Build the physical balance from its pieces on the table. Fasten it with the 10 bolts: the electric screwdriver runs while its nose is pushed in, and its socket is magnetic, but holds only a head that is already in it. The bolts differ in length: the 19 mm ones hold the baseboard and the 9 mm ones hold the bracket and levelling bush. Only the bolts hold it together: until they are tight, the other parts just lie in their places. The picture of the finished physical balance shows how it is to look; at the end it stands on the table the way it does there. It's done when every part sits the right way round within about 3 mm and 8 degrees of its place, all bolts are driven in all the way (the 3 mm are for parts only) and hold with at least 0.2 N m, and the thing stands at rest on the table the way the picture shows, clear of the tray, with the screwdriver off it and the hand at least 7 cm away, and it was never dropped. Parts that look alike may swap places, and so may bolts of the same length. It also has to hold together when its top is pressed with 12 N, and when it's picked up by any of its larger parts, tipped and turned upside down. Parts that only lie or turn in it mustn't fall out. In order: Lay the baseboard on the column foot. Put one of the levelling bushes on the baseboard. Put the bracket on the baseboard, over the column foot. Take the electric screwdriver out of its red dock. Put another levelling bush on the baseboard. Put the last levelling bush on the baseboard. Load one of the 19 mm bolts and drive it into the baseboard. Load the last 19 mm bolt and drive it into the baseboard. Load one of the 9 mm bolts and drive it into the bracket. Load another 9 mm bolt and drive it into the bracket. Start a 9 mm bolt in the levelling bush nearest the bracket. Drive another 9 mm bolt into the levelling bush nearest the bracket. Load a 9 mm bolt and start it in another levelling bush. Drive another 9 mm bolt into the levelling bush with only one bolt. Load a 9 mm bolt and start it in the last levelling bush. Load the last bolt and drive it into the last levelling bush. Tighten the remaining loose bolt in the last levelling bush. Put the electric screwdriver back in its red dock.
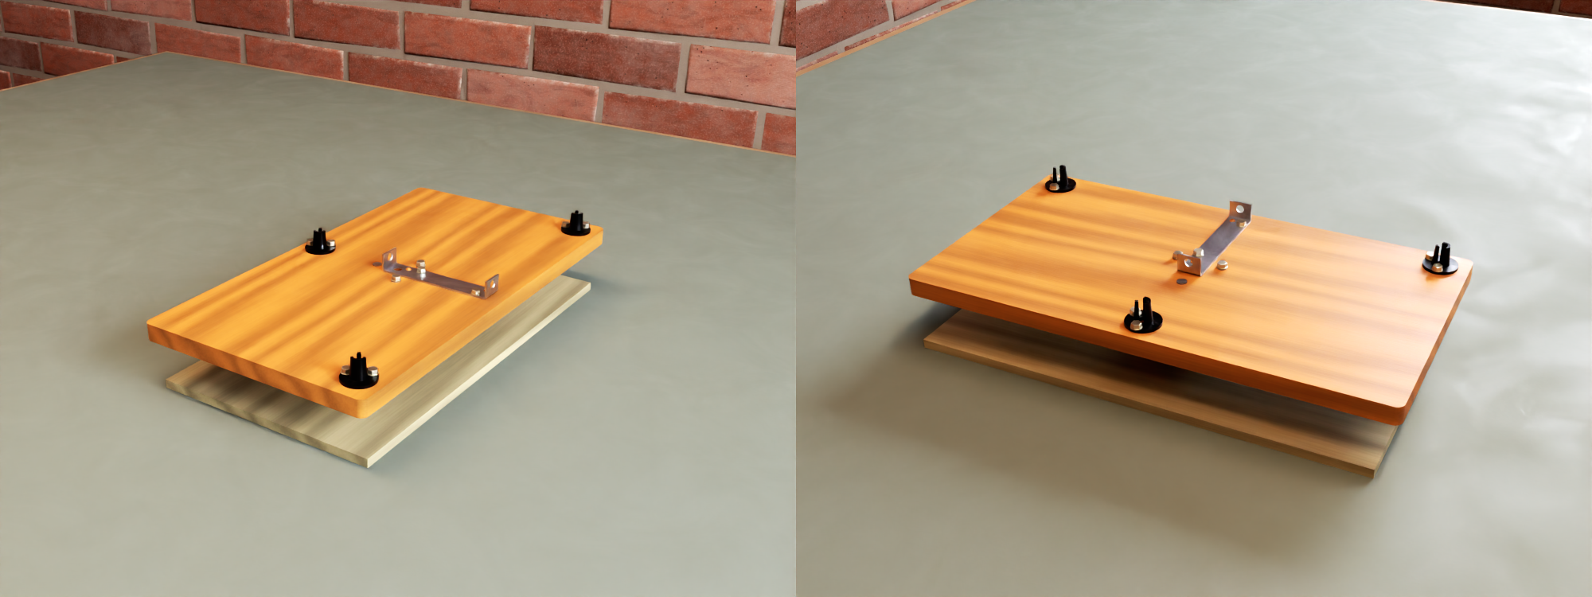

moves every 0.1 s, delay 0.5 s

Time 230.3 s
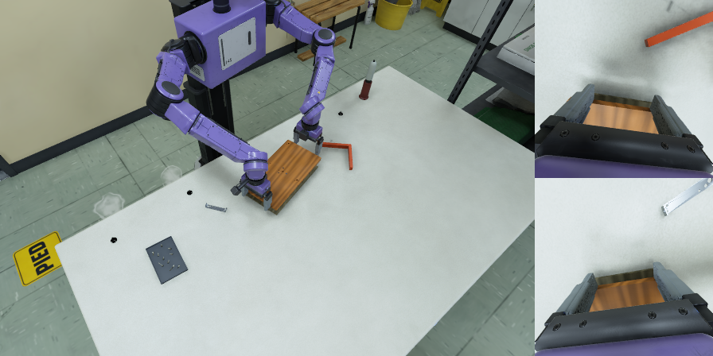C552 R494757422499600497420501559094e425659451 L542754490502600501578499438094e560682569

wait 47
R504499505 L496498497
R502499503 L498498500
R499499500e495505499 L501498503
R497499496 L503498507
R495496494 L505496509
R496489494 L504489506
R498482496 L501483503e504493504
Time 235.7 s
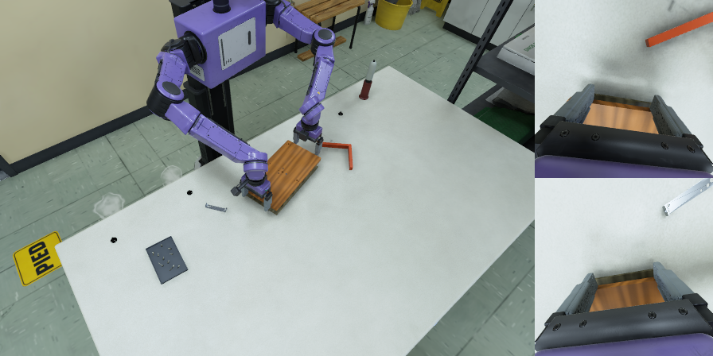C552 R494758422500600497419501559094e426659451 L542755490502600501579499438094e560682569

R499479499 L500480501
R500481500 L500482501
R500489501 L501488500
R500495500
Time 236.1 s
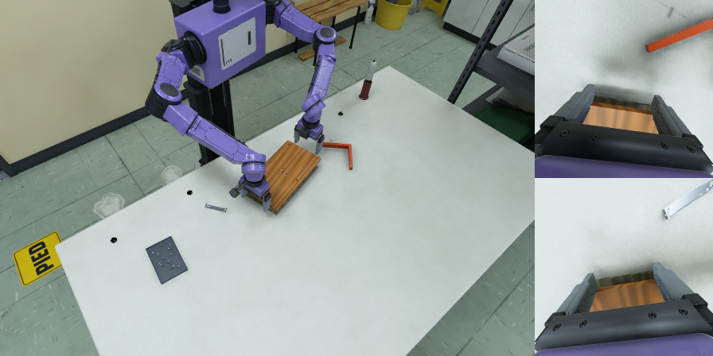C552 R493757421501600498419501559094e424660451 L543754493501600500579499439094e562682571

L500499500
hold
hold
hold
